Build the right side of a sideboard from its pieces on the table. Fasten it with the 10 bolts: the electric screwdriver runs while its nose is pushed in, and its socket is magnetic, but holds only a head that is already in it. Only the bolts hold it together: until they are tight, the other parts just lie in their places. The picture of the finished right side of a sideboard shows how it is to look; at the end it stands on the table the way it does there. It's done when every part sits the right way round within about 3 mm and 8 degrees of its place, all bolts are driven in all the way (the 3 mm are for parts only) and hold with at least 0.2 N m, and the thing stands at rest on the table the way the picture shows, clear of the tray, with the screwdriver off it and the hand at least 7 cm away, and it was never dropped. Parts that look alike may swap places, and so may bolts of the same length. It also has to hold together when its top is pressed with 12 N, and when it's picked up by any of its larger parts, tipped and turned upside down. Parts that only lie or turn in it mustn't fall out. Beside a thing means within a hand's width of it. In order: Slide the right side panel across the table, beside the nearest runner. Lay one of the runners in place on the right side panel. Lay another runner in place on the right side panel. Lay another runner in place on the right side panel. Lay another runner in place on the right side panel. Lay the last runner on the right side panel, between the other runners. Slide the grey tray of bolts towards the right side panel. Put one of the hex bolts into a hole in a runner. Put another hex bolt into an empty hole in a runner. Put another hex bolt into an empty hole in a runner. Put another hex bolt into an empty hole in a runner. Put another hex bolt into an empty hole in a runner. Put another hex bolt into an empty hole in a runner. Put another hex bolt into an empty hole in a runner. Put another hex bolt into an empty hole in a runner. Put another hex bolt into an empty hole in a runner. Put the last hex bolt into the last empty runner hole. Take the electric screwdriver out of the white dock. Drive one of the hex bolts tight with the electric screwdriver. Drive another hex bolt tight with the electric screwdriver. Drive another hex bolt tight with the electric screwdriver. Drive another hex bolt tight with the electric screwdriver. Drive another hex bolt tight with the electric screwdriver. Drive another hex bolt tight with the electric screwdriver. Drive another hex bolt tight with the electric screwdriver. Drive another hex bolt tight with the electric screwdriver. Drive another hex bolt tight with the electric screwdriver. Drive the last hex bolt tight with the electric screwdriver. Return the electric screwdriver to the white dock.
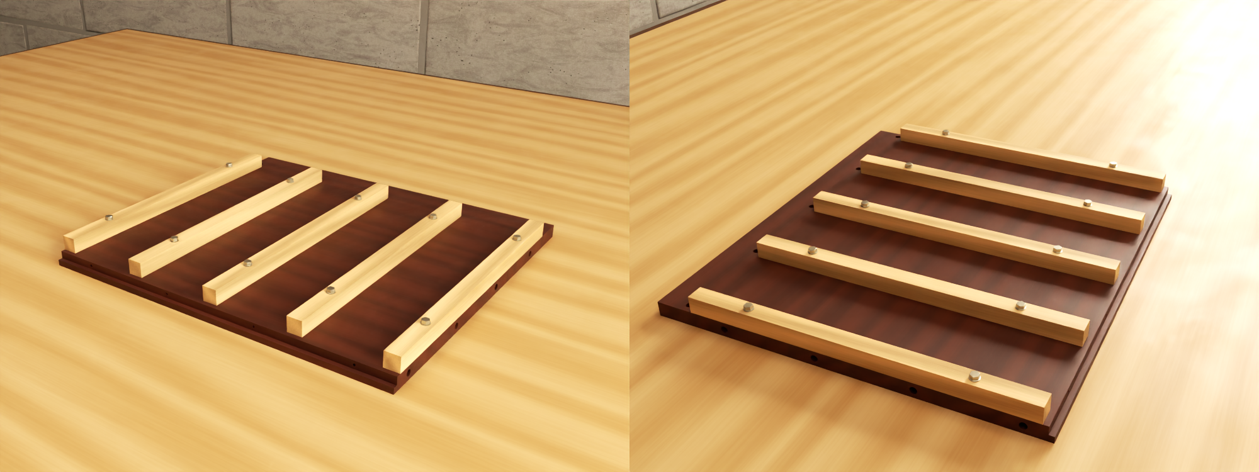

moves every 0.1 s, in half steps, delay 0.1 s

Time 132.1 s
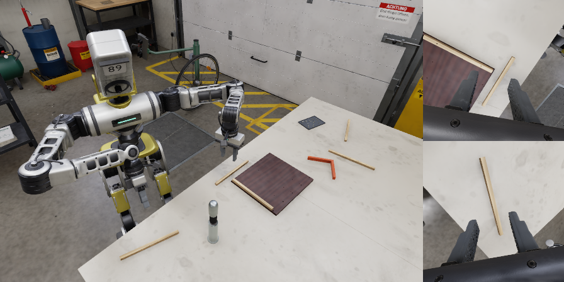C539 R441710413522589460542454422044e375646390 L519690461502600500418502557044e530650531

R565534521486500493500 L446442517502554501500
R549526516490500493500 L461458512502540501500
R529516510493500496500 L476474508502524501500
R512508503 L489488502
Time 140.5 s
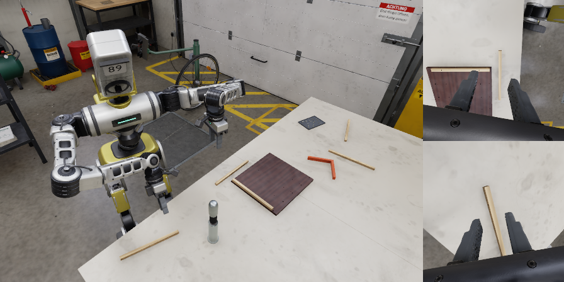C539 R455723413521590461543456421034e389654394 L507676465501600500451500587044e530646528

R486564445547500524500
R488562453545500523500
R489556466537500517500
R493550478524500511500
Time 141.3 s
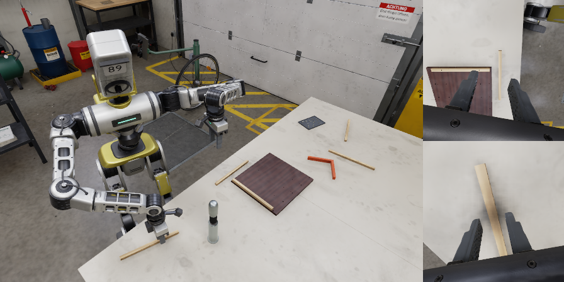C539 R451747399500600500547500412034e383668393 L507676465501600500451500587044e530646528

hold
R500502500500500500466
hold
hold
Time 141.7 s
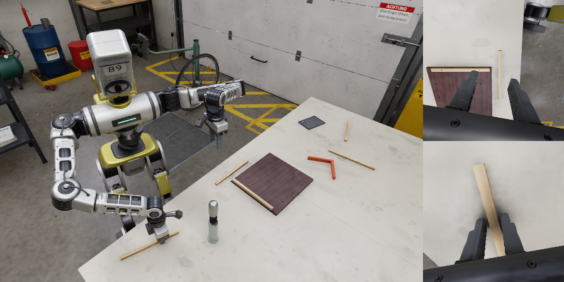C539 R451749399500600501547501412012e384670393 L507676465501600500451500587044e530646528

hold
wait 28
L500500500500500500496
R500488500 L494500494498506503500
R500470500 L488500482496516507500
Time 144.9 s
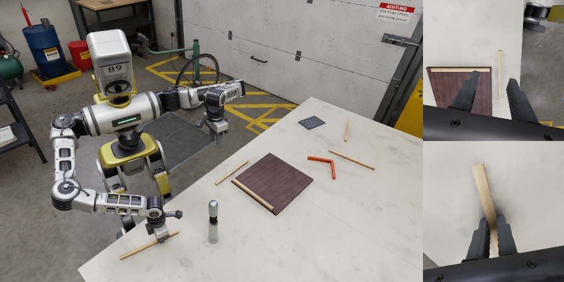C539 R451749400500600501547501412012e384670393 L507676464501600500451500587040e530646528

R504448498 L476498467491530513500
R505430496 L465496455485544519500
R508424496502510497500 L459496446480554520500
R510428492507526490500 L455494441477558521500
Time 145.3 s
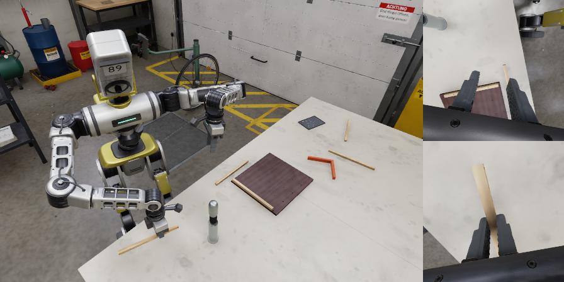C539 R452737399501600500547500412012e383665392 L501675456489599493476504597040e531646524

R513436492514542483500 L454492439473560518500
R515444491519552479500 L455492437469558518500
R517450489523556479500 L454492439467558517500
R519450486525558480500 L454490439464556515500e499510468
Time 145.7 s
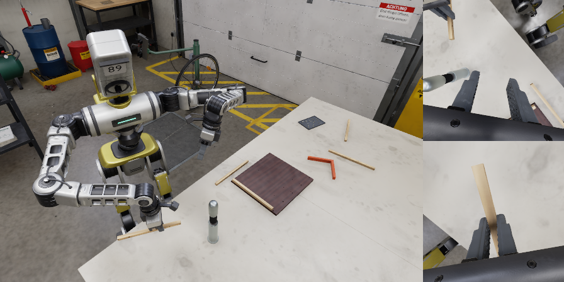C539 R455723397515598509516507401012e376660390 L491674443470594482518524595040e531648517

R519450486528558483500 L454490439460554514500
R519448486531556482500e470494495 L456490440458552513500
R517448485534554484500 L457494445456552512500e497522472
R518446483536552485500 L457498450453550510500
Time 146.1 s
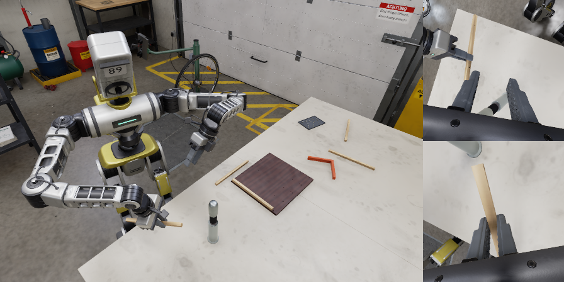C539 R459712394534592520475529408012e369660389 L481672429451583472549553569040e531652509

R517444485539552488500 L460502455458540506500
R517448485541550489500 L464512460469526503500
R517450485542546492500 L462522463482514502500
R518452488540542493500 L457530467492506502500
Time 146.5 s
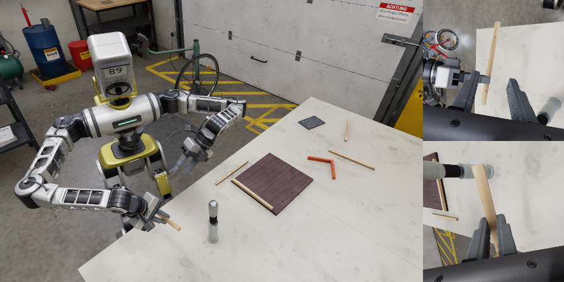C539 R464699390553579531445559441012e364660388 L471674419439571465562570536040e530658501

R514460490535532494500 L463532473
R509472494525522495500 L472530481
R505484496514512497500 L482520491
hold
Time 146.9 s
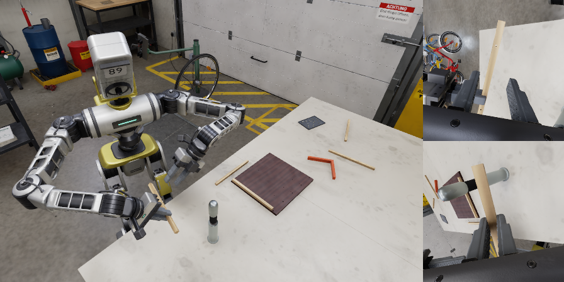C539 R466692389561571535439570464012e363661388 L465680414439571465562571535040e529660497

hold
R502502501500500500500
hold
R500500500
hold
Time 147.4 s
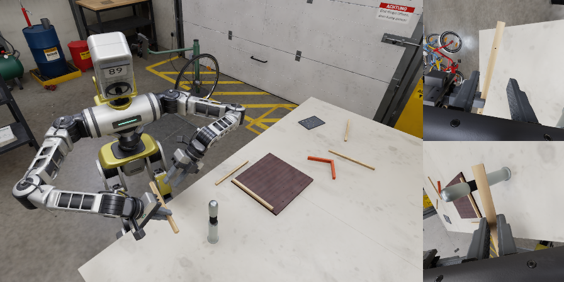C539 R466692389562571535439571465012e363661388 L465681414439571465562571535040e528660496

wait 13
L498502499500500500490
L490510493
L477520487501500498500
L466528482
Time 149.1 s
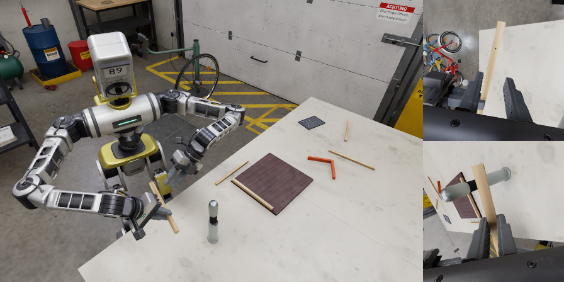C539 R466692389562571535439571465012e363661388 L462683413439571465562570535030e528661494

L462532482501500498500
L466530482
L474524485
L479522488
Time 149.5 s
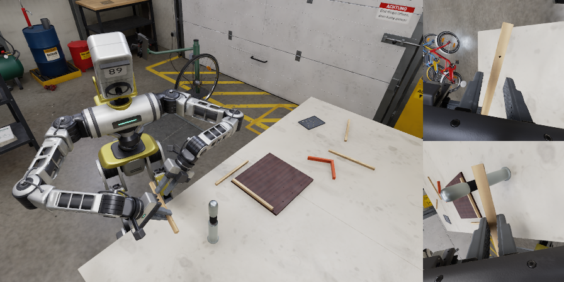C539 R466692389562571535439571465012e363661388 L455689409440572465563569536030e525664488

L484518492
L492510494
hold
hold
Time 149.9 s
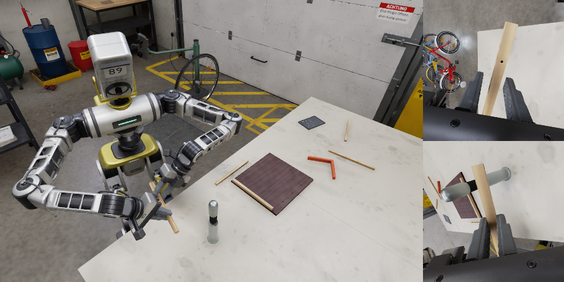C539 R466692389562571535439571465012e363661388 L453692407440572465563569536030e524665486

L500500500500500500470
hold
hold
hold
hold
